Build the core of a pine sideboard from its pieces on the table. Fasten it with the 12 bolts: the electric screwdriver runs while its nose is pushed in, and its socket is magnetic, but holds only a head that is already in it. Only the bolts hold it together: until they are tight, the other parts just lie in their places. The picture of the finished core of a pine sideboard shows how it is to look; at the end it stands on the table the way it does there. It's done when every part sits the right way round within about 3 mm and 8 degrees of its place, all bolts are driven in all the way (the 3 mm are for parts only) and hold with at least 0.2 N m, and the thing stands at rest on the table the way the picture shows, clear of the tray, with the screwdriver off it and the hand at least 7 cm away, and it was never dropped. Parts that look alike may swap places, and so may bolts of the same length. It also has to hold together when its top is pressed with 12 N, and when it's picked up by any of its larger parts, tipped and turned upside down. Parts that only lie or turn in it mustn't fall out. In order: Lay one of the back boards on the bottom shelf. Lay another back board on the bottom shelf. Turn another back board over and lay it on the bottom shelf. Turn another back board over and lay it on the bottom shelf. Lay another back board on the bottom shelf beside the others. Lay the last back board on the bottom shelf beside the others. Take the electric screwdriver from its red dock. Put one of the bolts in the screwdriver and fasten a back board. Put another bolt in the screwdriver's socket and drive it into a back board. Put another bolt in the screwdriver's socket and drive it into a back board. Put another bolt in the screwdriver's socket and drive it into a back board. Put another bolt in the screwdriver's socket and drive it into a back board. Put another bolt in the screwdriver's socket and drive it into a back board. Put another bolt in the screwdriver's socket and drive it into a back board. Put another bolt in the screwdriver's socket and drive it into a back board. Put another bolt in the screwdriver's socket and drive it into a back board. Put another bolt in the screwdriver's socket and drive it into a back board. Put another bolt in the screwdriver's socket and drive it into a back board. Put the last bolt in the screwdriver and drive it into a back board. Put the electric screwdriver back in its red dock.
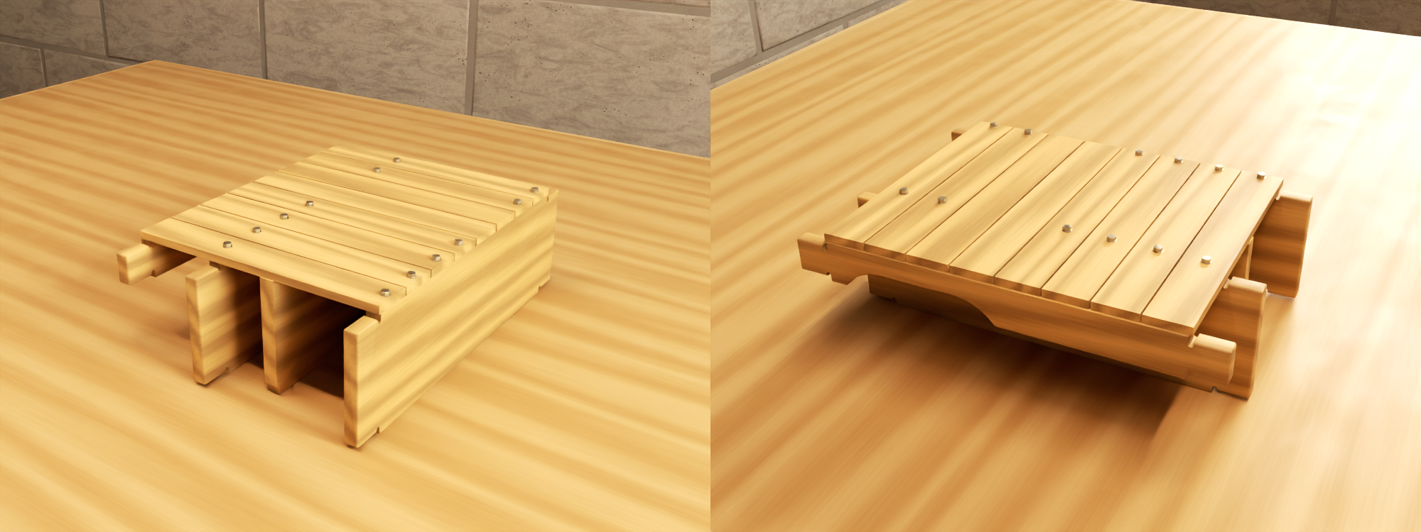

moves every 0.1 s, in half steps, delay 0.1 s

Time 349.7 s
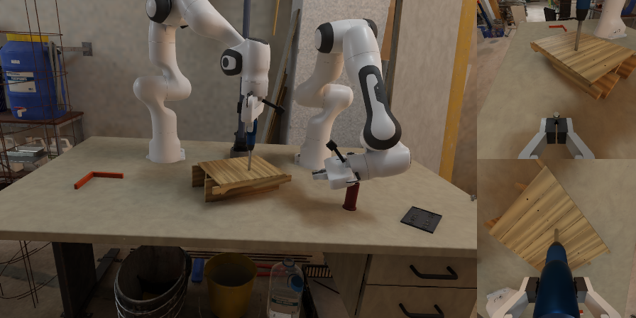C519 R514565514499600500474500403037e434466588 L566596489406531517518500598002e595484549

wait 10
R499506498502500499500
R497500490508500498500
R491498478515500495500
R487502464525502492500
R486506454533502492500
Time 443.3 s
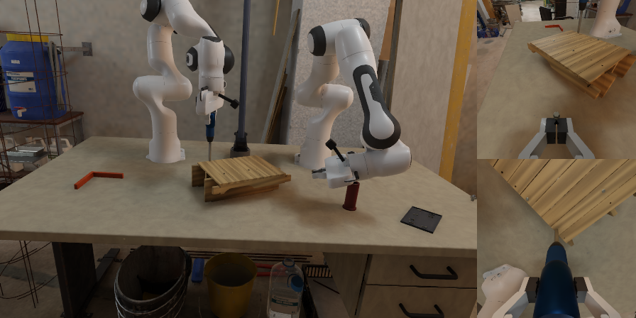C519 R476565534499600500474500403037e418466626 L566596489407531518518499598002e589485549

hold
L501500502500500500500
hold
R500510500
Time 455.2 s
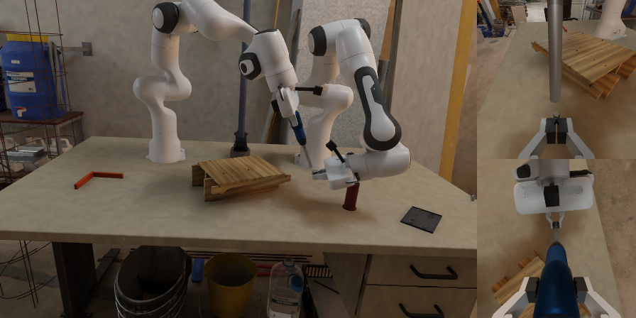C519 R548554493540591493475503403037e444474571 L566596490406531517517500598002e589485549

R504516501
R504512501
R504506499
R504502499
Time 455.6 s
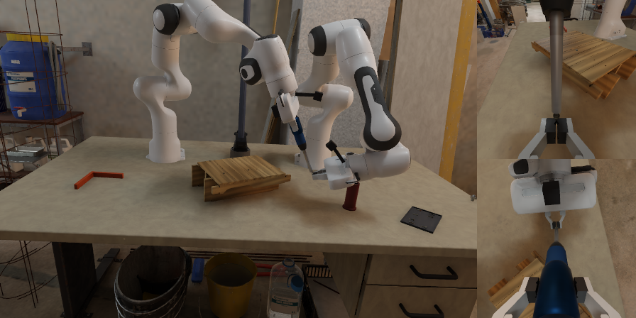C519 R549557493540591493475503403037e444475570 L566596490406531517517500598002e589485549

R504502499
R504502501
R504502499
R504500499
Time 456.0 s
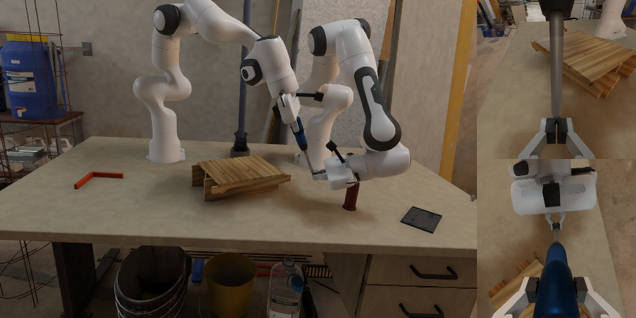C519 R550557492540591493475503403037e445476570 L566596490406531517517500598002e589485549

R504502499 L498496501499500496500
L500496500496500487500
R502504499 L499496498496500480500
R502508499 L499496498495500476500
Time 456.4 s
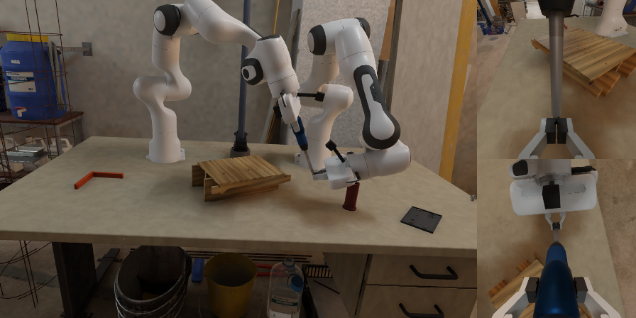C519 R550557492539592493475504403037e445476569 L566596490408537516517500599002e588482552

R502510501 L500496500495500476500
R504512501 L500496500497500482500
R504512499 L499494498498500488500
hold
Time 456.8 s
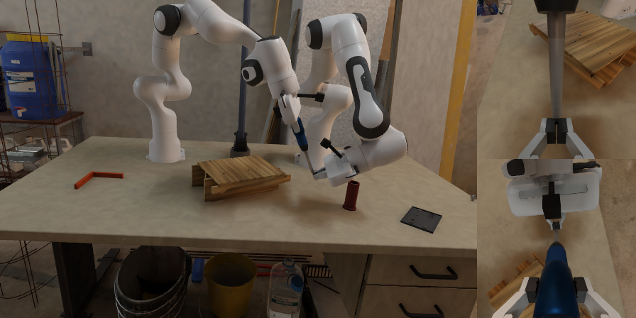C519 R550558492540591493475504403037e445476569 L567596489415550515517500599002e587479556

hold
R501502502 L498496501
R500500500
R500498500
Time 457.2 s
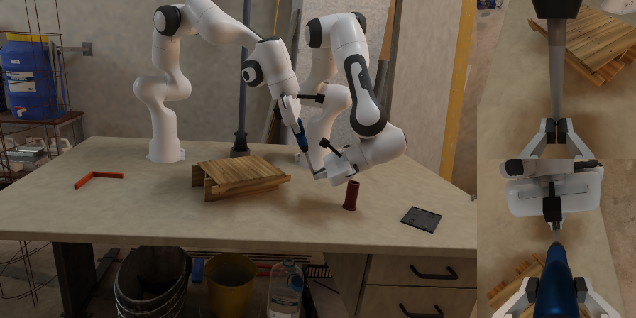C519 R550558492540591493475503403037e445476569 L567596489416552515517500599001e587479557

R500500500
R500500500
hold
hold
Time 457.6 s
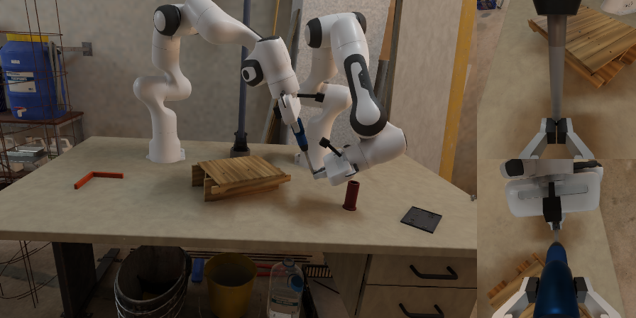C519 R550557492540591493475503403037e445476569 L566596489416551515517500599001e587479557

hold
hold
hold
hold
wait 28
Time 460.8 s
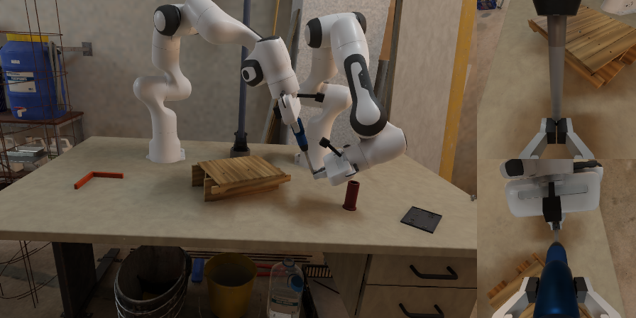C519 R550558492540591493475503403037e445476569 L567596489416551514517500599001e587479557

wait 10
R500500500
R498498501
L500500500500500500514
L500500500500500500509
hold
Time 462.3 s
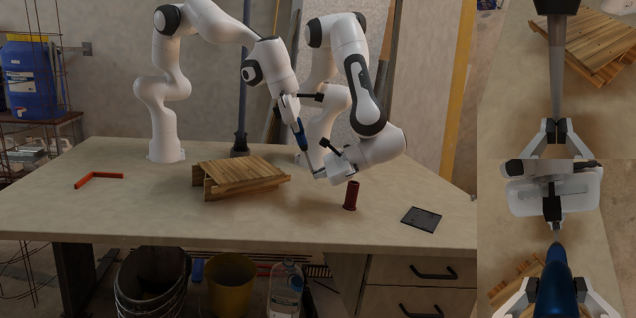C519 R550558492540591493475503403037e445476569 L566596489415551515517500599009e587479557

hold
hold
hold
L504498499
L514492498
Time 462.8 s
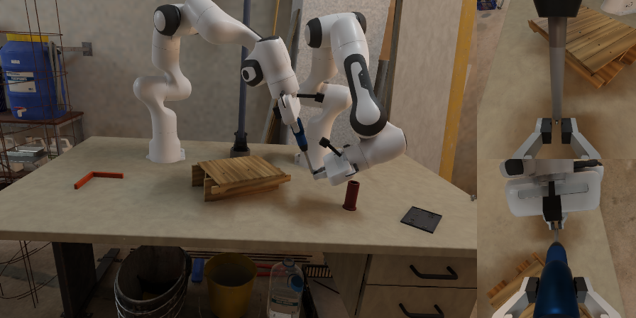C519 R550558492540591493475503403037e445476569 L567596489415551515517500599010e587479557

R498492501 L528486496499506498500
R494484502 L540482494499516496500
R481476508 L547486496498530492500
R462472520501500504500 L551494497496548487500
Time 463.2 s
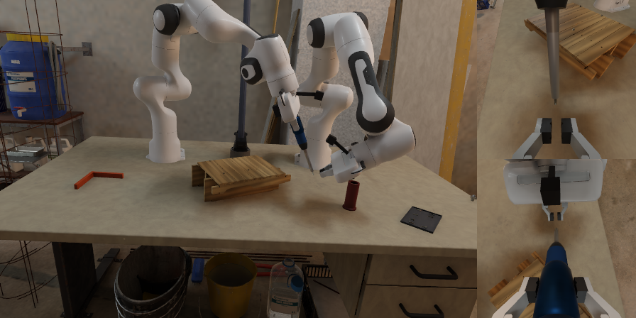C519 R548555493540591493475503403037e444474571 L574592488419554524528500596010e589479556

R443480534502500506500 L551502497493560485500e485530465
R429496549500500508500 L551508497491566486500
R419510558500500508500 L552512499490566486500
R418514561503500510500 L552514499490564486500
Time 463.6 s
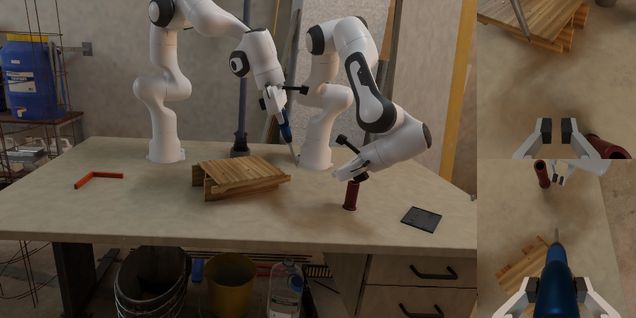C519 R534554503536593493474502403037e436467583 L586593488443564551568501573010e586485549

R418514561503500510500 L551516497488564487500
R416512561503500510500 L549516496484566488500
R421508557503500510500 L549514496483566491500
R431510548503500510500 L551514495483566493500
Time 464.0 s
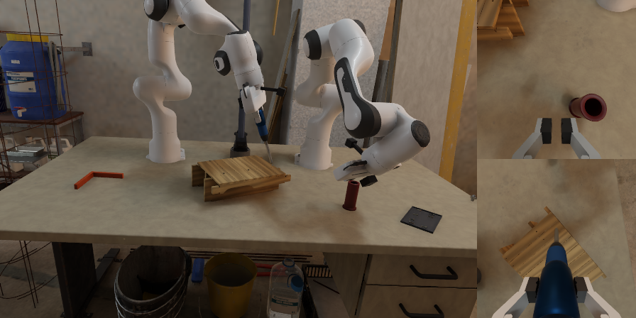C519 R517556515530595494474502403037e428463599 L597597487477574563594501534010e583487547

R450514534 L551516495482564495500
R470516519501500504500 L548516494480564498500e484488517
R488512510 L550516493481564500500
R497504503501500502500 L548516492482566501500
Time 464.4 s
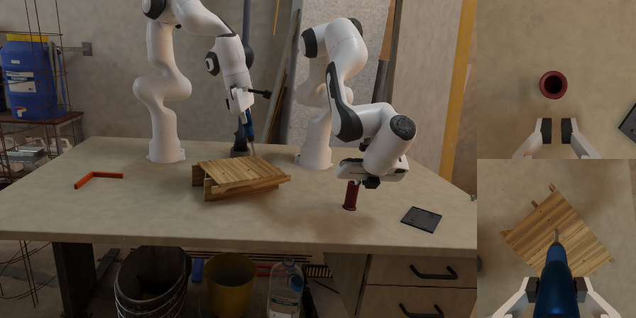C519 R509559520527596495474502403037e425463605 L608600486506582556599501487010e581485550

L548516492482566503500
L546514492481566506500
R500500500 L548516492481564508500
L548516492482564510500
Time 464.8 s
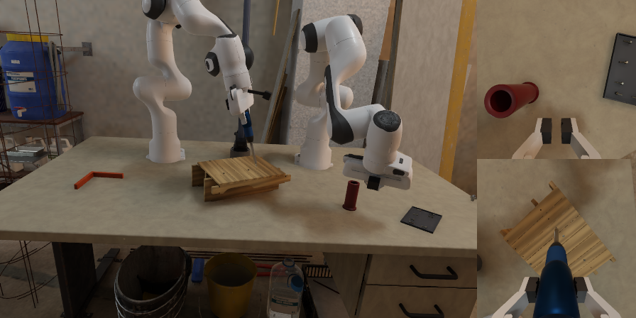C519 R509560520527596495474502403037e425463604 L619603484525589537582501442010e584481554

L546516492485564513500
L544516493488564514500
L544518493490564516500
L544520493491564517500
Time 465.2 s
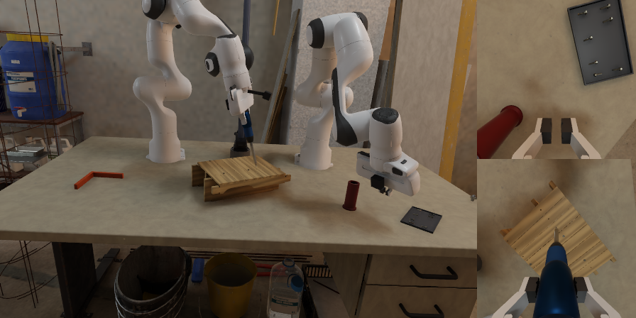C519 R509560520527596495474502403037e426463604 L629607482529594516545502411010e590478556

L544520493491564517500
L544522495493564519500
L543522495498562520500
L543522495500562519500
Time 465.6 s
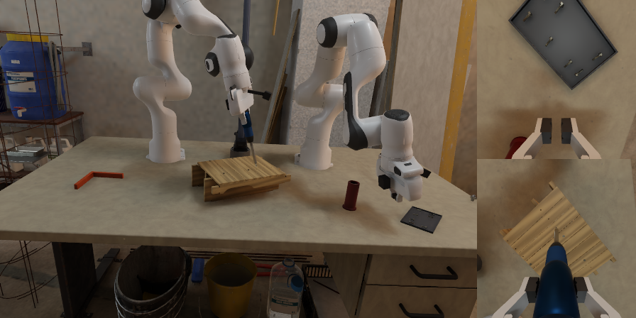C519 R509560520527596495474502403037e425463604 L638611481519598501499502400010e600479555

L542524493501564518500
L542526493503562518500
L536526495505558517500
L527528498505550515500
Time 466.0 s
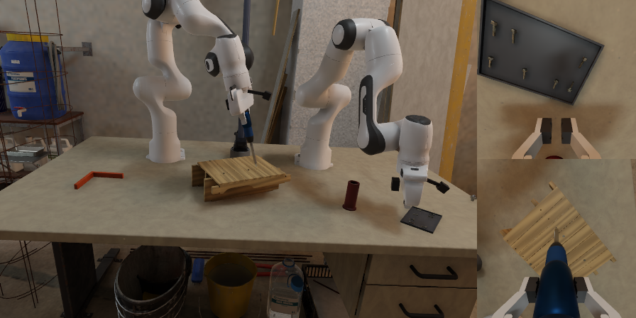C519 R509560520527596495474502403037e425463604 L646617479507600498453502412010e614482553

L518524499504538511500e535518491
L508518500504526507500
L504508499501514504500
L502504501501504502500
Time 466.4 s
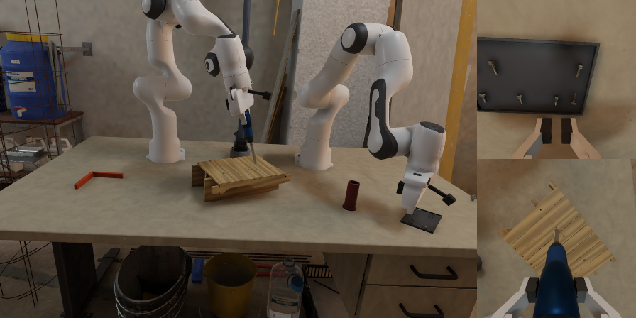C519 R509560520527596495474502403037e426463604 L649620479500600500435500424010e619485552

hold
hold
hold
hold
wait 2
